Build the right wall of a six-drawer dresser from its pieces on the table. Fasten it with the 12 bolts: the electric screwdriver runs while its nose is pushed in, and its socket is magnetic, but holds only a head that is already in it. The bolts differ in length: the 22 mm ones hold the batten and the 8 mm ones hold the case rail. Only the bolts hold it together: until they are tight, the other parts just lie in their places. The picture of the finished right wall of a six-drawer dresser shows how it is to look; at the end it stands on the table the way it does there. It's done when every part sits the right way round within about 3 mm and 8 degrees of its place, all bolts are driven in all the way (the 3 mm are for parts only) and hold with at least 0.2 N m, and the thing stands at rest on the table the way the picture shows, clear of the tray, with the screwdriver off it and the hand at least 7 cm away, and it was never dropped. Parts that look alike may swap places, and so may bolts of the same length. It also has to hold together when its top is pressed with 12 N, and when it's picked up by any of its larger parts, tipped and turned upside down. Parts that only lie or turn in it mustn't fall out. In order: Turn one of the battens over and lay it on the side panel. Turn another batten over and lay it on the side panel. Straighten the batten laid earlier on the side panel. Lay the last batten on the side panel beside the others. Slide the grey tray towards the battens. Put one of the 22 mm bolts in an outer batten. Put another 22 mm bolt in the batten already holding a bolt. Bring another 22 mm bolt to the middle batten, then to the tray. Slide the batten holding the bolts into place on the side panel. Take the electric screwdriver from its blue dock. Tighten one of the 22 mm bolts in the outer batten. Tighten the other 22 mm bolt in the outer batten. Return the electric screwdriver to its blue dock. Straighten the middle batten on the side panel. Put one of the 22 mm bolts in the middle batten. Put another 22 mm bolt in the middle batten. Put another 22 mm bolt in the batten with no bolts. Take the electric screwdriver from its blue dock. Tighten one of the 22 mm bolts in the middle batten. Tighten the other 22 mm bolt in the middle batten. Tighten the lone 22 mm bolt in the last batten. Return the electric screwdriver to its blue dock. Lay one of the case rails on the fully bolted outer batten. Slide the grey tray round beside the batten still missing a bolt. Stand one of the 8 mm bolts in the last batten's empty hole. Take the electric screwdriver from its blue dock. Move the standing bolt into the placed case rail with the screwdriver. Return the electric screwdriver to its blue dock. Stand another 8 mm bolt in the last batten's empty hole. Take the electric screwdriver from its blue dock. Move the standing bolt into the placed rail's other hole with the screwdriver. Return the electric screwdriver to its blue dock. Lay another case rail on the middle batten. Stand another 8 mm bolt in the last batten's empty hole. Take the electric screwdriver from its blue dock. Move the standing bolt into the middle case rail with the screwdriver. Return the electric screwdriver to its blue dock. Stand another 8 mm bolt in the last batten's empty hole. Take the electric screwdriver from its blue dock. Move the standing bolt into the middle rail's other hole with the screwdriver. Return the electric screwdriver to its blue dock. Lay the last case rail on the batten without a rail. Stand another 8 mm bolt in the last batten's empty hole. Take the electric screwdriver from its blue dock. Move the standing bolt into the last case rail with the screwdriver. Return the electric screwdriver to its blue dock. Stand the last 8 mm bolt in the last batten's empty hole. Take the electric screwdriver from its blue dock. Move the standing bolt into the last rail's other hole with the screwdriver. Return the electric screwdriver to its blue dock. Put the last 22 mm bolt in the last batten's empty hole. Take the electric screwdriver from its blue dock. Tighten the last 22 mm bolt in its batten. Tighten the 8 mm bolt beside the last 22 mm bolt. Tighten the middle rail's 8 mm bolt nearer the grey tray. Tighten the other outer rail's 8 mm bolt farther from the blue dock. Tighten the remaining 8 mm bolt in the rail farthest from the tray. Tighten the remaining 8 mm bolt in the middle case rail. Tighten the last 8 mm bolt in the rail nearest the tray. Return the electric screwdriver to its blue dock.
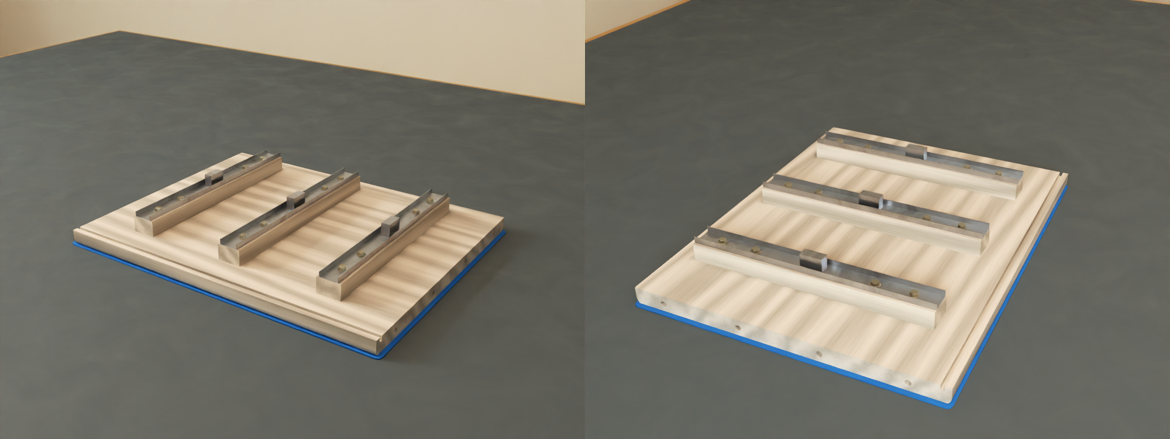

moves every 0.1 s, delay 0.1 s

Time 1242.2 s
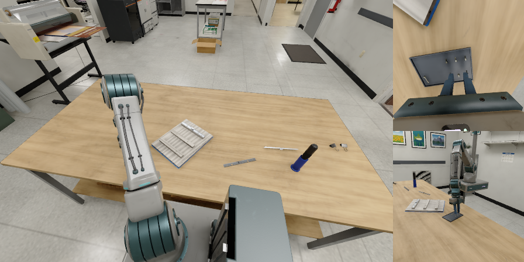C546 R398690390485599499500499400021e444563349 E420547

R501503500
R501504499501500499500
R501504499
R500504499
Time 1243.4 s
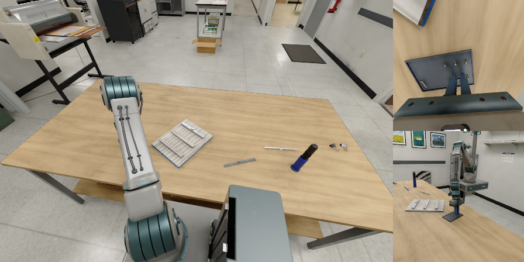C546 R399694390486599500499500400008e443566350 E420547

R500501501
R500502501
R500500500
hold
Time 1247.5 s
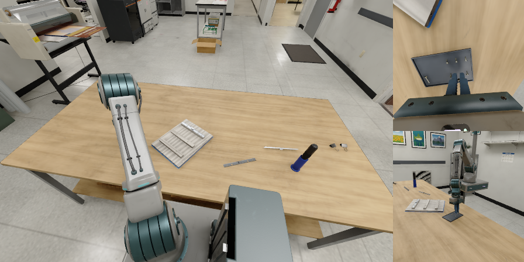C546 R399688390489599503502503400006e442561346 E420547

R510486505513488484500
R512488506516485480500
R513489508517483476500
R513490508517483474500
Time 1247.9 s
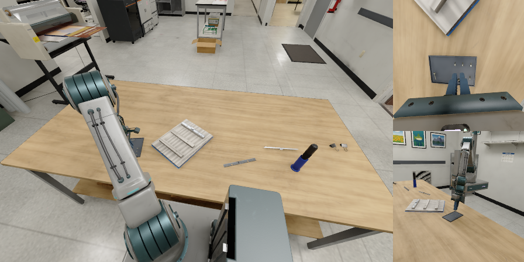C546 R404683393511597523524520405006e425556333 E420547

R513490508517483472500
R513489507516484471500
R512489507514485470500
R512489507513486469500
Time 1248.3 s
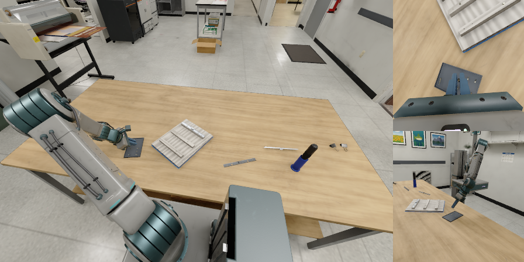C546 R409679396538580547553523418006e404563316 E420547

R511490506512487468500
R510491505511489469500
R509492505509491472500
R507494504507494478500
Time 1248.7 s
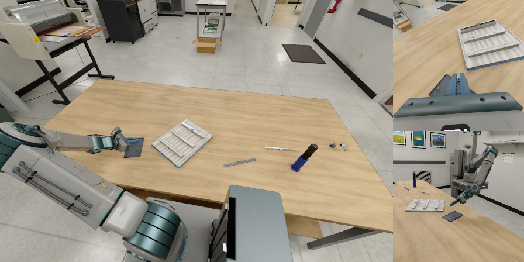C546 R414675398556551565572508431006e389577304 E420547

R505496503505496484500
R503498502503498491500
hold
hold
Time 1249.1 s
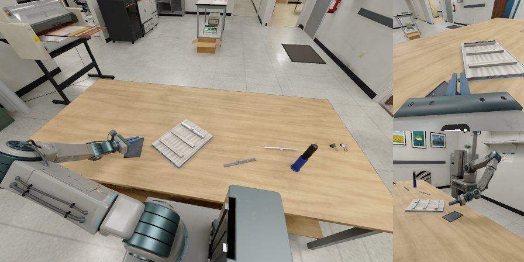C546 R415674399561539569575500434006e386584301 E420547

hold
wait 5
B498500500
B488500500
B472500500
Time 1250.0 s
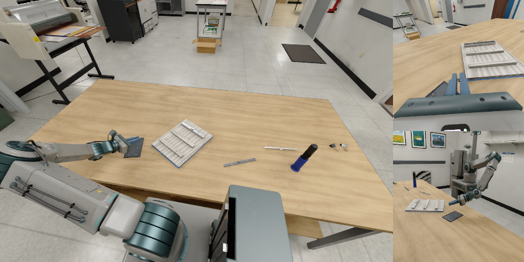C546 R415674399561539569575500434006e386584301 E420547

B456500501
B448500501
R500500499 B449500501
B457500500
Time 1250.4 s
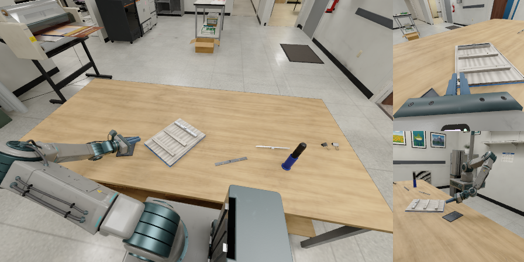C546 R415674399561540569575501434006e385584301 E420547

R499500500 B472500500
hold
hold
hold
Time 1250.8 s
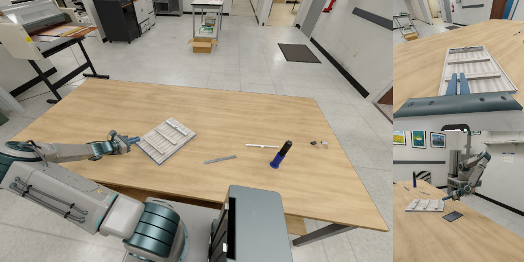C546 R415674399561540569575501434006e385584301 E420547

R501500500
hold
hold
hold
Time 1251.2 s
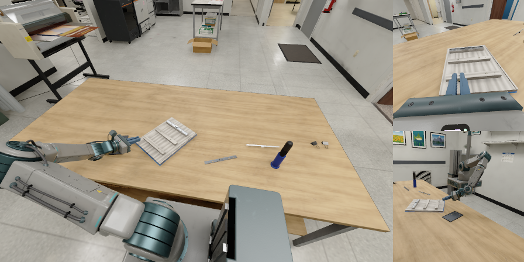C546 R415674399561540569575501434006e386584301 E420547

hold
hold
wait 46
R501502500
R502504501
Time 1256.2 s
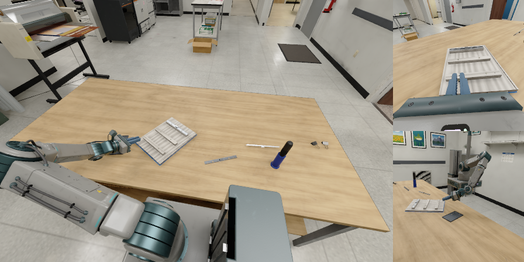C546 R415674399561540569575501434006e386584301 E420547

R502508502
R502511504
R502514504
R502514504
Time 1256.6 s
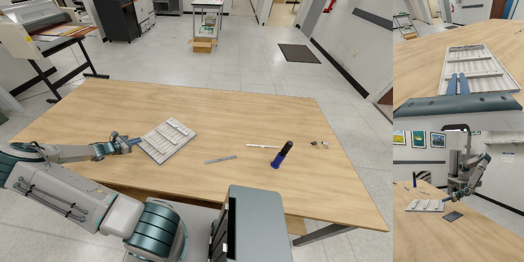C546 R416678400561539569575500434006e385588303 E420547

R501511503
R501508502
hold
hold
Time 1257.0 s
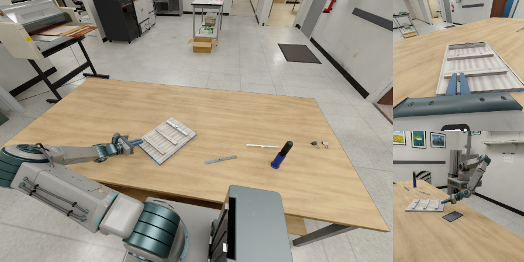C546 R416682401561539569575501434006e384591304 E420547

R500500500
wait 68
R502500501
R503500503
R504500504
R504500505
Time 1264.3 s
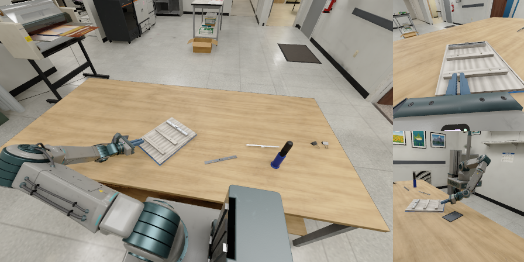C546 R417682402561540569575501434006e385591305 E420547

R504500505
R504500505
R504500504
R504501504
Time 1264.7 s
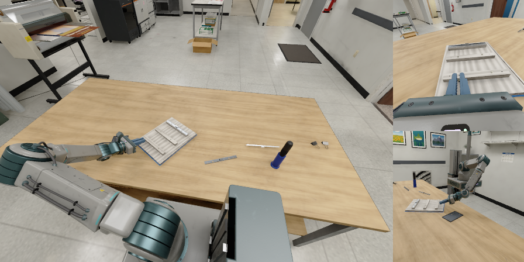C546 R419682404561539569575501434006e385592306 E420547

R504501504
R504500504
R504500504
R504500505
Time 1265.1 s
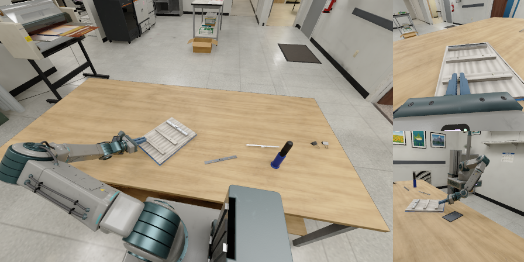C546 R420682405561539569575501434006e385592307 E420547

R504500505
R504500505
R504500504
R504500504
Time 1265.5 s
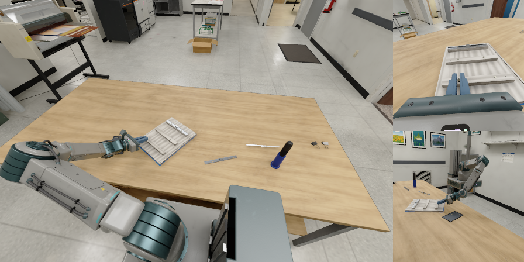C546 R422682407561539569575501434006e386593309 E420547

R504500504
R505500504
R503501503
R502502502
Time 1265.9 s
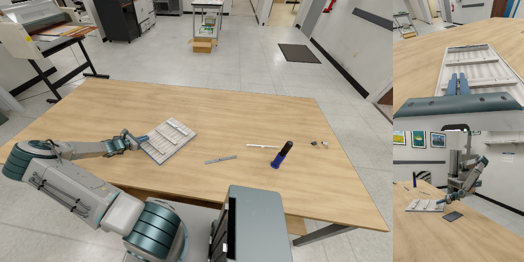C546 R424682409561540569575501434006e386593310 E420547

R500503500
R500503500
R499503500
R500503500
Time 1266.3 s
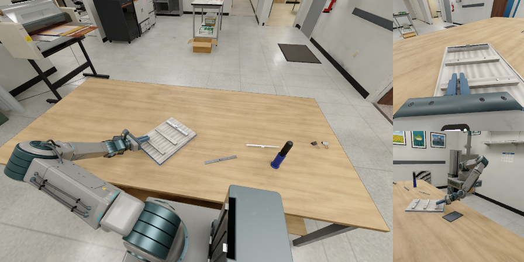C546 R424684409561539569575501434006e386594310 E420547

R500503500
hold
R499502500
R500502499
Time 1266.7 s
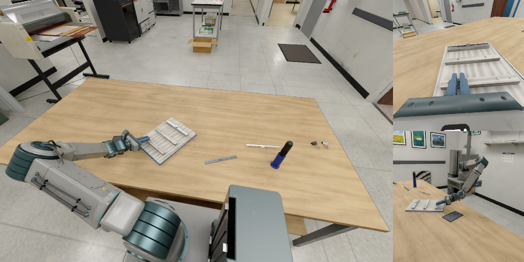C546 R424684409561539569575501434006e386595310 E420547

R500500500
hold
R500500500
hold
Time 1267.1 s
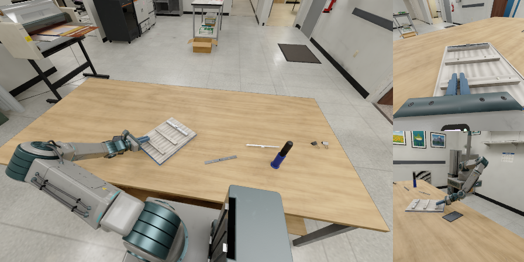C546 R424684409561539569575501434006e386595310 E420547

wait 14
R500499500
hold
R500499499
hold
R500500500
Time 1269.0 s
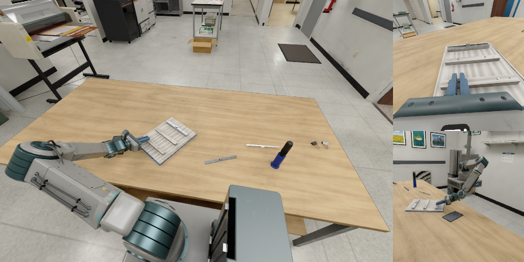C546 R424684409561540569575501434006e386595310 E420547

R500502500
hold
R500502500
R500502500
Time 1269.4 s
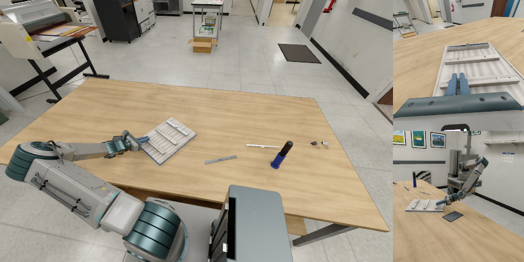C546 R424685409561539569575501434006e386596310 E420547

R501502500
R500502500
R500502500
hold
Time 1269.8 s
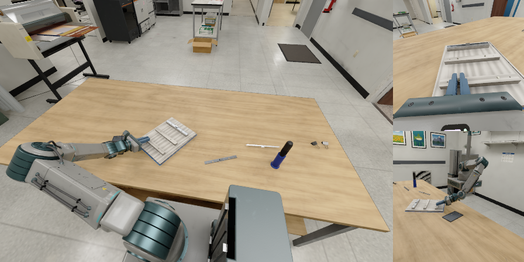C546 R424686409561539569575501434006e386596310 E420547

hold
hold
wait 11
R500500500500500500514
R500500500500500500508
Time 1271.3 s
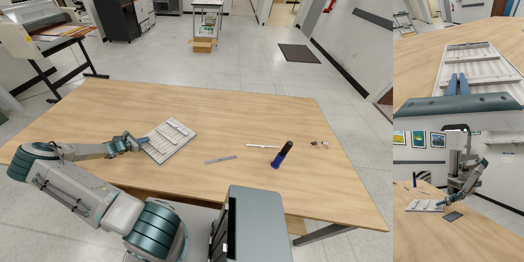C546 R424686409561539569575501434006e386596310 E420547

hold
hold
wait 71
R500498499
R499497498
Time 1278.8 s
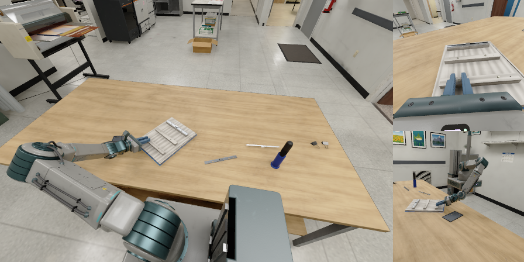C546 R424686409561539569575501434014e386596310 E420547

R498492497
R497487496
R501482496499501501500
R507480495498502502500
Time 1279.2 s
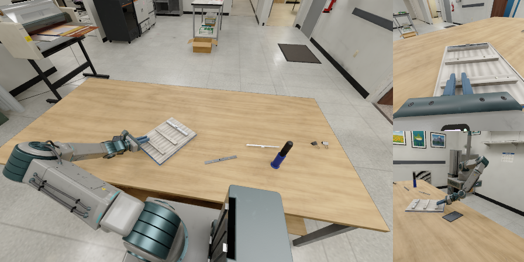C546 R423683408561540569575501434014e386594309 E420547

R518480495498505504500
R531481493497508506500
R543483492496511507500
R551486491496513508500
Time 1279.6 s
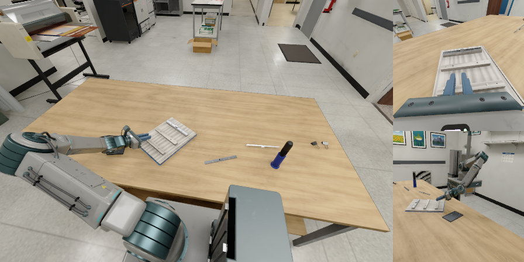C546 R430675406563545564571502429014e390583310 E420547

R554488490496514509540
R555488489497514510540
R555487489497513510540
R555487488498513509518
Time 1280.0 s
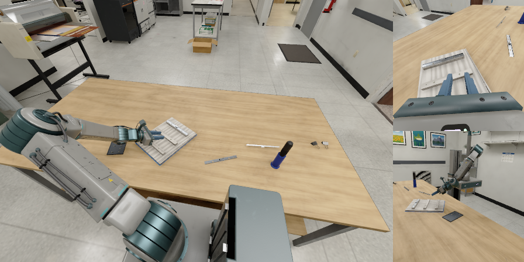C546 R453669401567557547554507416054e403566319 E420547

R555487487498514509500
R555487487499514510500
R555487487499514510500
R554487487500514510500
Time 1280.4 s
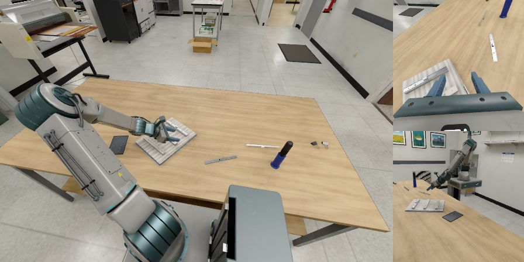C546 R476664396566567533536511407061e419555326 E420547

R552487487500514510500
R552487488500513510500
R553487488500513510500
R554488489501514510500
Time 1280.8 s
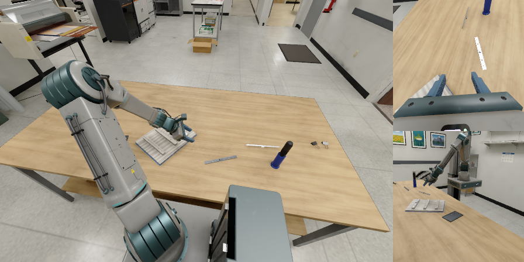C546 R494659392562575523518514403061e434547329 E420547

R553487490501514510500
R553486491501514510500
R553486491502513511500
R553487490502513511500
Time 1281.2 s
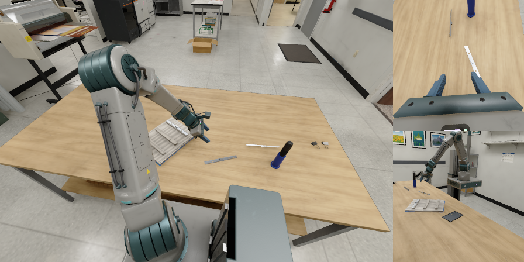C546 R516654388554583512497516401061e457539330 E420547

R552488490502514512500
R550488490502514512500
R551489489502514512500
R552489488502514513500
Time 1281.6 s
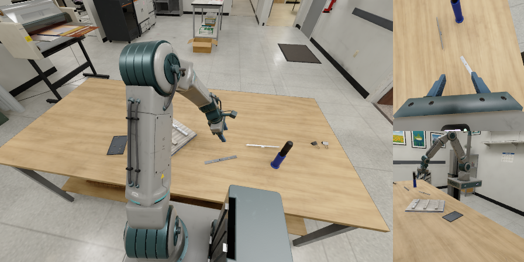C546 R539649384539592505473516405061e483536326 E420547

R552488487502514513500
R551488487502514514500
R550488488502514514500
R550488490501514514500
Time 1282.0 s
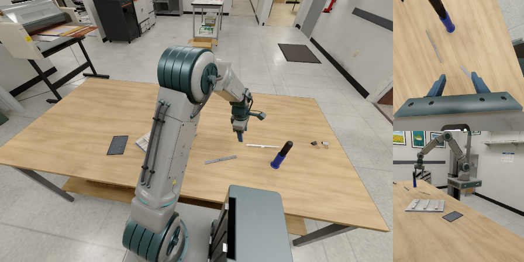C546 R560644379522598501452511413061e501539323 E420547

R549489491501513514500
R548491491501511512500
R547493491501508509500
R544496490501505506500
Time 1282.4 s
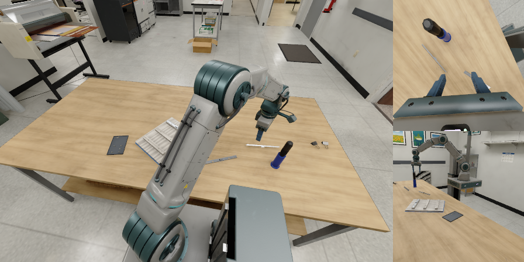C546 R579639376504600500436502423061e518548324 E420547

R542498490500503503500
R541500490
R539500492
R536500493
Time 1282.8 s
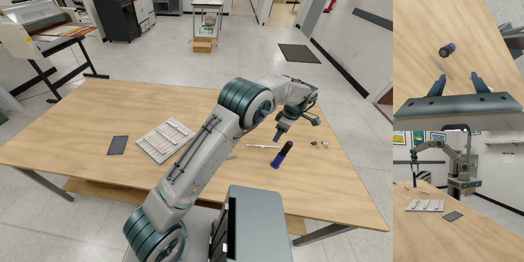C546 R595638372499600499434499425061e527555324 E420547

R529500493
R520500495
R511500498
R505500499
